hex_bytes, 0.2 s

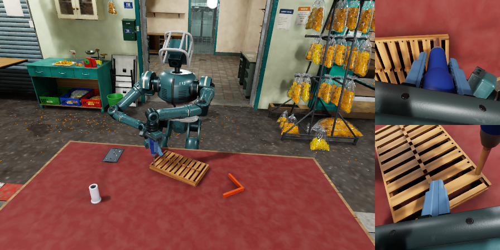R -140 803 1127, 56 59 -59, -72 0 -69, 0. L -173 711 1055, 0 100 -1, -72 0 70, 36. Base. Camera 1625, 1 47 88, 100 -3 0

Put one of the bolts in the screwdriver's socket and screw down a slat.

800800800800800800FF68008007F6800800800FFF800800800
